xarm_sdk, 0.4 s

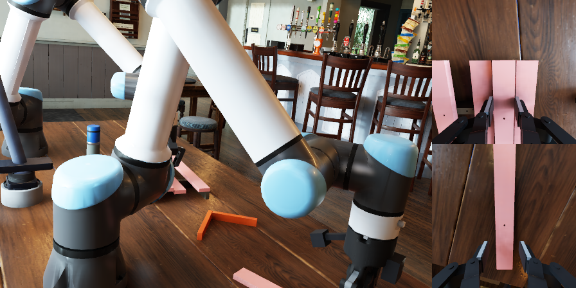R 421 -740 814, 0 1 -100, 94 33 0, 50. L 363 -72 825, 0 -1 -100, -99 12 0, 34. Camera -118 -1096 1239, 52 81 -27, 85 -52 10
right.set_servo_cartesian([421.1, -740.2, 814.4, -180.0, -0.5, 109.1])
right.set_gripper_position(500)
left.set_servo_cartesian([362.9, -72.4, 825.0, 180.0, -0.6, -97.0])
left.set_gripper_position(338)

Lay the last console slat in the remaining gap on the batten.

right.set_servo_cartesian([421.1, -740.2, 814.5, -180.0, -0.5, 109.1])
left.set_servo_cartesian([362.8, -72.2, 820.3, 180.0, -0.4, -97.0])
left.set_gripper_position(243)
